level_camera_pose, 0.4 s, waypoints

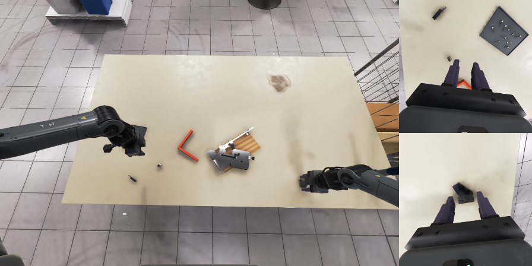R 530 866 64, 0 100 0, -7 0 -100, 52. L -272 743 204, 0 100 0, -17 0 98, 30. Base. Head 0 69. Camera 892, 0 93 36, 100 0 0
R632716266500600500493500400052 L432686301500600500483500598030 B500500500 E500500

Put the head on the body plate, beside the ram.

R633719266500600500494500400049 L432686301501600500483500599030
